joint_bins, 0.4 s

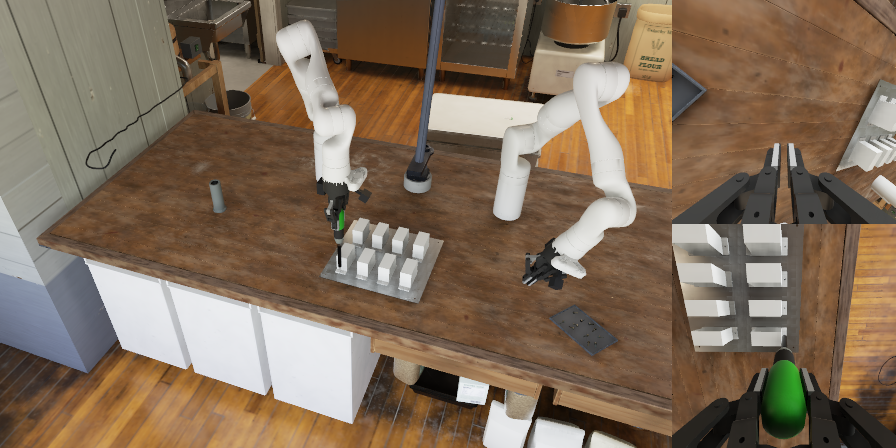R joints 9 37 -30 75 18 72 50, 536 -101 217, -1 0 -100, 100 -2 -1, 34. L joints -33 42 -6 95 -19 62 30, 469 437 98, -7 -44 -89, 20 -88 42, 7. Camera 1689 368 1190, -72 -30 -62, -36 93 -3

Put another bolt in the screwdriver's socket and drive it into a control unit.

128 128 128 128 128 128 128 73 147 127 157 123 123 127 53 25
